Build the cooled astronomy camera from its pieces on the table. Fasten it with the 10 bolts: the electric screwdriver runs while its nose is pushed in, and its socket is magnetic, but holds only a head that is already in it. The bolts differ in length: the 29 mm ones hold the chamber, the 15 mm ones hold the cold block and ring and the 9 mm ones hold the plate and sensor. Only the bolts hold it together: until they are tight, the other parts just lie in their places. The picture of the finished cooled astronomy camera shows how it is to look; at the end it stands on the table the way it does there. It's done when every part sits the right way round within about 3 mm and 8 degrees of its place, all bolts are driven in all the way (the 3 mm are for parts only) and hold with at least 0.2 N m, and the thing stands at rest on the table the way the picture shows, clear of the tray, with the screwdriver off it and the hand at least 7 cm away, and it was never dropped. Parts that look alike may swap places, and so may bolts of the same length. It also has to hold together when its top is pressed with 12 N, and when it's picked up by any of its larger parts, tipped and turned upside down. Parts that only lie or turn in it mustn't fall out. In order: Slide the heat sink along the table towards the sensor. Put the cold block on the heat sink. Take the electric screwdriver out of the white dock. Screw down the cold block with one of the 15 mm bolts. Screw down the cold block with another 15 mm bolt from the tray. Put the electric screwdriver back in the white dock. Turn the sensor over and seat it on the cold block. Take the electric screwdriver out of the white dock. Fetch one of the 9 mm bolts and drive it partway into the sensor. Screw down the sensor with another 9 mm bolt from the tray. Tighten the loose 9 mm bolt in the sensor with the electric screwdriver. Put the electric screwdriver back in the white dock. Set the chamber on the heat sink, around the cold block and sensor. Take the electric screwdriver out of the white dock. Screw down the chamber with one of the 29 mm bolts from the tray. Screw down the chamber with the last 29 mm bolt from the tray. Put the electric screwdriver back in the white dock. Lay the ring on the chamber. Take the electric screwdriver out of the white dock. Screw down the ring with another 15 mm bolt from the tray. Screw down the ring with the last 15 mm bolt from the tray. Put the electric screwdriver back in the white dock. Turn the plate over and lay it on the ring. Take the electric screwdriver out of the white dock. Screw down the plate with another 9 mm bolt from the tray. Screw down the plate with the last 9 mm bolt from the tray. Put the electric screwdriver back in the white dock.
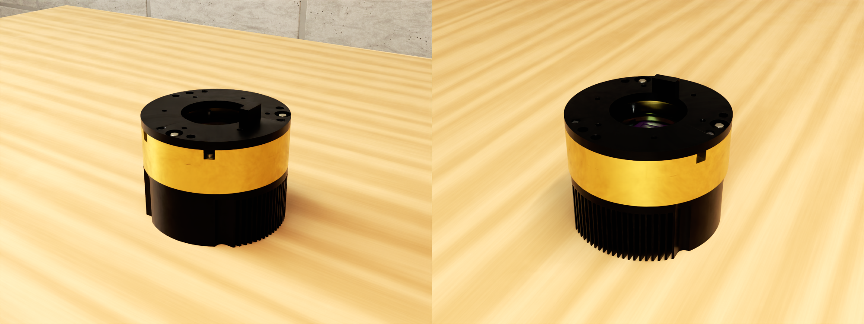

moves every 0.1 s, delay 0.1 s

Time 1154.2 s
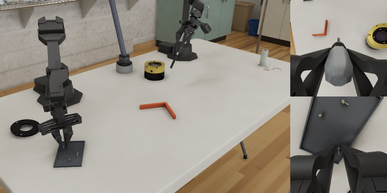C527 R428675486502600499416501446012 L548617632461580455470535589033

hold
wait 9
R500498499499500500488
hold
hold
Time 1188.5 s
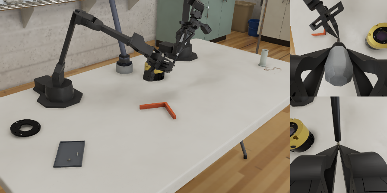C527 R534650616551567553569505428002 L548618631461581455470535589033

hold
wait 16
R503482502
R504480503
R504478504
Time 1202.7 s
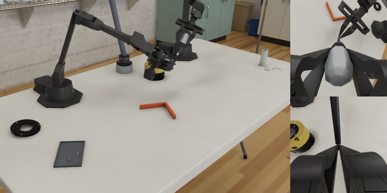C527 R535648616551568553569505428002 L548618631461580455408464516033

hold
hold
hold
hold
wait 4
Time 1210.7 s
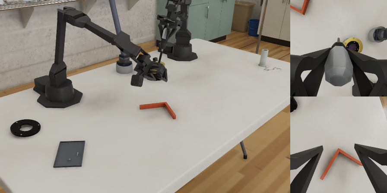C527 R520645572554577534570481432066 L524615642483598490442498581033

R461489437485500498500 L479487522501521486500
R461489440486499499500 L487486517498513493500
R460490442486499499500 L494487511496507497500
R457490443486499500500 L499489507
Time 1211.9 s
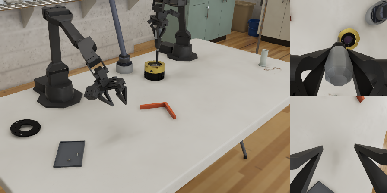C527 R475649522543590504578465449066 L517618648498600498464501593033

R430495475490498507500
R430494479491498507500
R430493482492497508500
R427493484492497508500
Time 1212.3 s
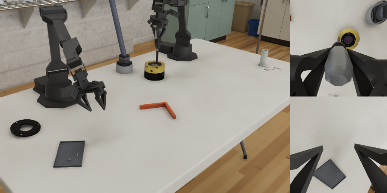C527 R454651514535594498583468454066 L517618648498600498464501593033

R425494488493497509500
R424495494493497510500
R424496500494497510500
R424496504496497511500
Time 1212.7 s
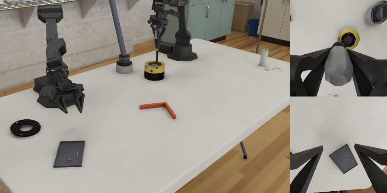C527 R431652510525597494588475460066 L517618648498600498464501593033

R424496508497497511500
R425496512498497511500
R428496516499497510500
R433496520500497510500
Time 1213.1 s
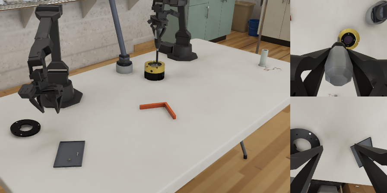C527 R408654512514599494592485464066 L517618648498600498464501593033

R439496523501497509500
R445496526501498508500
R455495524501498507500
R467495521501499505500
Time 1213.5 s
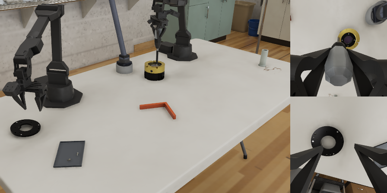C527 R389655519505600497595494468066 L517618648498600498464501593033

R480494514
R489494508499500502500
hold
hold
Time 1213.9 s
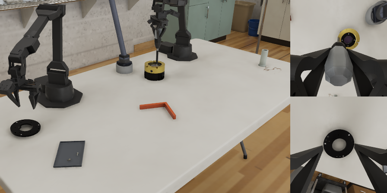C527 R383655523502600499595498468066 L517617648498600498464501593033

hold
hold
hold
hold
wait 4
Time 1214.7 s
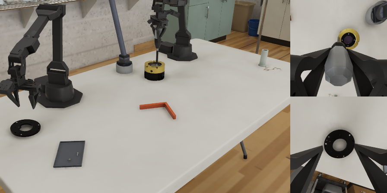C527 R383655523502600499595498468066 L517617648498600498464501593033

hold
hold
hold
hold
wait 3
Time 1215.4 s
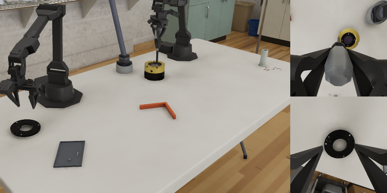C527 R383655524502600499595498468066 L517617648498600498464501593033

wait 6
L502477504
L503479503
L504480503
L504482503
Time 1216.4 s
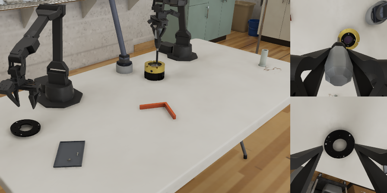C527 R383655524502600500595498468066 L517618648498600498464502593033

L504482504
L503482504
L503480505
hold
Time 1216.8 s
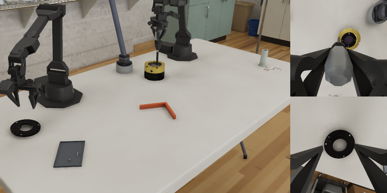C527 R383655524502600500595498468066 L517620648498600498464501593033

hold
hold
hold
hold
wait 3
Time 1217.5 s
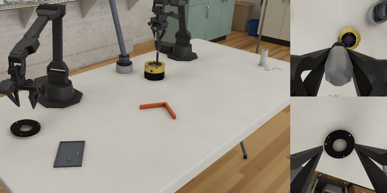C527 R383655524502600500595498468066 L517620648498600498464501593033

hold
hold
hold
hold
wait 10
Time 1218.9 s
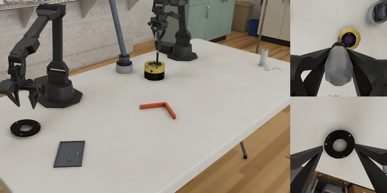C527 R383655524502600500595498468066 L517620648498600498464501593033

hold
L501477504
L500478504
L499478504
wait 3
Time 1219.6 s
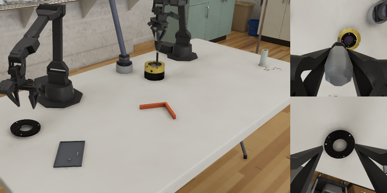C527 R383655524502600500595498468066 L517620648498600498464501593033

hold
hold
hold
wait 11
L501478504
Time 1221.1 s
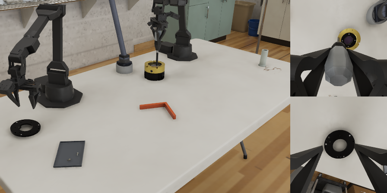C527 R383655524502600500595498468066 L517620648498600498464501593033

L502479503
L502480503
L503480502
hold
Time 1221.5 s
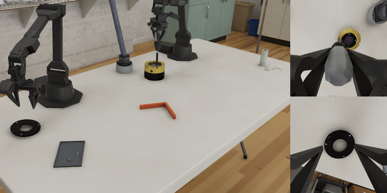C527 R383655524502600500595498468066 L517621648498600498464502593033

L503480503
hold
hold
hold
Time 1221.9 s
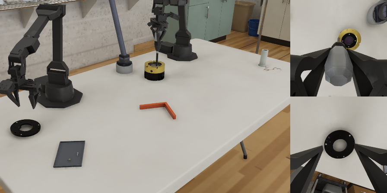C527 R383655524502600500595498468066 L517621648498600497464502593033

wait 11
L503479503
L501477503
L501475503
L500474503
hold
hold
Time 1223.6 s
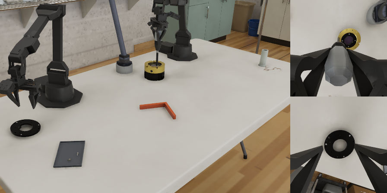C527 R383655524502600500595498468066 L517620648498600497464502593033

hold
hold
hold
hold
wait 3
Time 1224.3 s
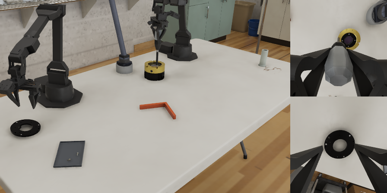C527 R383655524502600500595498468066 L517619649498600497464502593033

hold
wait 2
L500481502
hold
hold
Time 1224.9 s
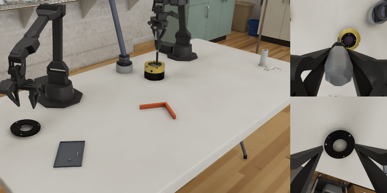C527 R383655524502600500595498468066 L517619649498600497464502593033

hold
hold
hold
hold
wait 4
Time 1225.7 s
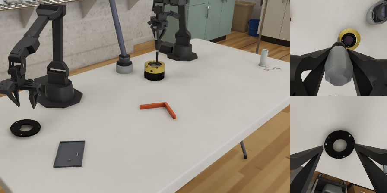C527 R383655524502600500595498468066 L517619649498600497464502593033

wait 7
L500482503
L500483503
hold
hold
hold
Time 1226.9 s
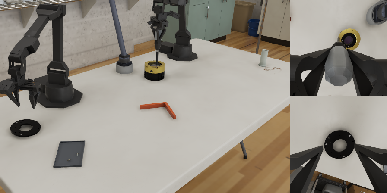C527 R382655524502600500595498468066 L517619648498600497464502593033

hold
hold
hold
hold
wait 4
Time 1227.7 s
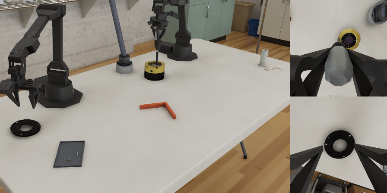C527 R382655524502600500595498468066 L517619648498600497464502593033

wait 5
L501483504
L503483504
hold
hold
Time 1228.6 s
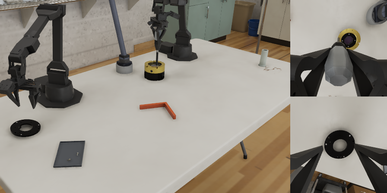C527 R382655524502600500595498468066 L517620649498600497464502593033

L503479503
hold
hold
hold
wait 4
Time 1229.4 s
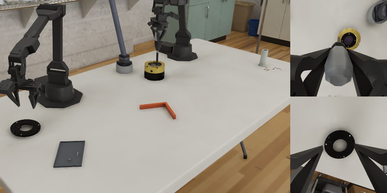C527 R382655524502600500595498468066 L517620649498600497464502593033

hold
hold
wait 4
L503479503
L503480503
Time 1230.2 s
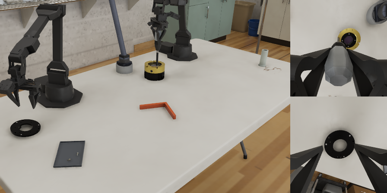C527 R382655524502600500595498468066 L517620649498600497464502593033

L502481503
L501480503
L500480503
L500480503
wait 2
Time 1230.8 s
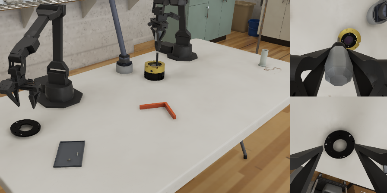C527 R382655524502600500595498468066 L517621649498600497464502593033

hold
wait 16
L500481503
L500482503
hold
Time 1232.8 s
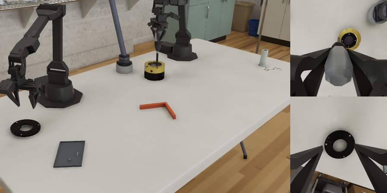C527 R382655524502600500595498468066 L517621649498600497464502593033

hold
hold
hold
hold
hold
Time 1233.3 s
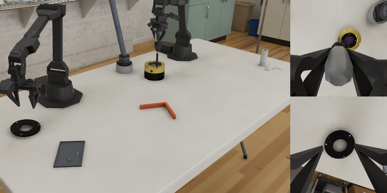C527 R382655524502600500595498468066 L517622649498600497464502593033

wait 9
L501479503
L502477502
L502475501
L502474501
L502474501
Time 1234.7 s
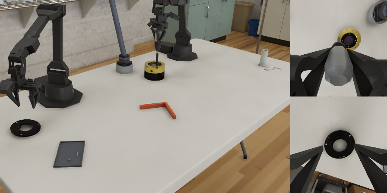C527 R382655524502600500595498468066 L517621649498600497464502593033

hold
hold
hold
hold
hold
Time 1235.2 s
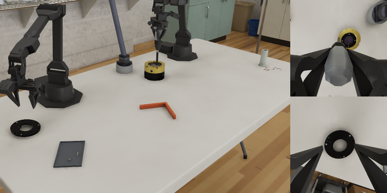C527 R382655524502600500595498468066 L517620649498600497464502593033

hold
hold
hold
hold
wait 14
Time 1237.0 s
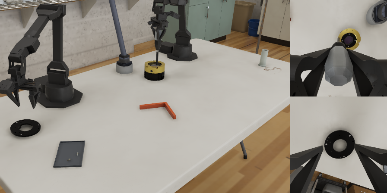C527 R382655524502600500595498468066 L517620649498600497464502593033

L503482502
hold
L503483503
hold
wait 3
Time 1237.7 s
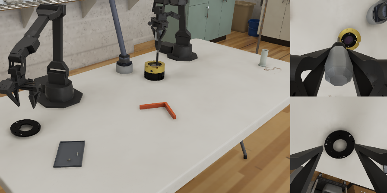C527 R382655524502600500595498468066 L517620649498600497464502593033

hold
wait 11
L501481503
L500481504
hold
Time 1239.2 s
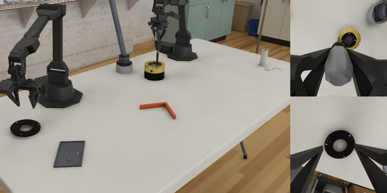C527 R382655524502600500595498468066 L517620649498600497464502593033

hold
hold
hold
hold
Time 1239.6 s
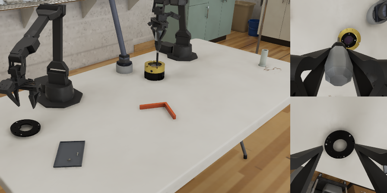C527 R382655524502600499595498468066 L517620649498600497464502593033

hold
hold
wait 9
L500481504
hold
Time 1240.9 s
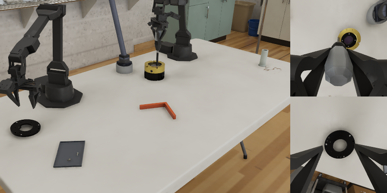C527 R382655524502600499595498468066 L517620649498600497464502593033

L500482504
L500482503
L500482503
L500482503
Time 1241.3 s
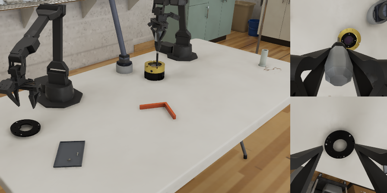C527 R382655524502600499595498468066 L517621649498600497464502593033

hold
L500481504
hold
hold
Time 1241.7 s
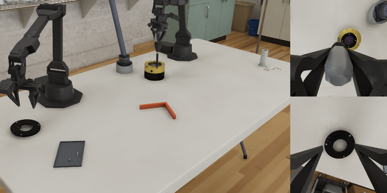C527 R382655524502600499595498468066 L517622649498600497464502593033

hold
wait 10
L500480503
L500482503
L500484503
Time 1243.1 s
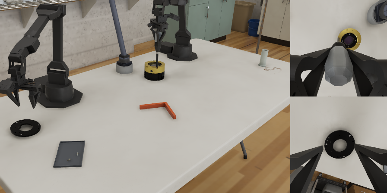C527 R382654524502600499595498468066 L517622649498600497464502593033

L500486503
L500486503
L500486503
L500487503
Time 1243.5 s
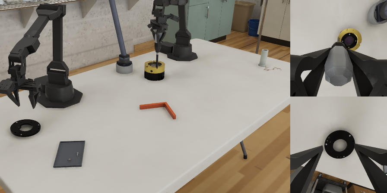C527 R382654524502600499595498468066 L517623649498600497464502593033

L500488502
L500488502
L500489502
hold
